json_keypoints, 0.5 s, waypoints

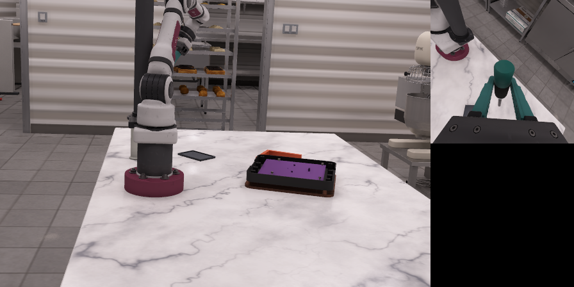R 9 360 302, -55 -31 -78, -64 75 15, 34. Camera -8 -1574 498, 11 97 -22, 99 -10 5
{"arm": {"points": [74.7, 397.4, 395.6, 26.4, 339.9, 298.2, -8.4, 380.6, 306.4]}}

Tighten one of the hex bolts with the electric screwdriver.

{"arm": {"points": [187.0, 388.2, 405.5, 193.7, 347.4, 291.1, 157.5, 364.6, 289.9]}}
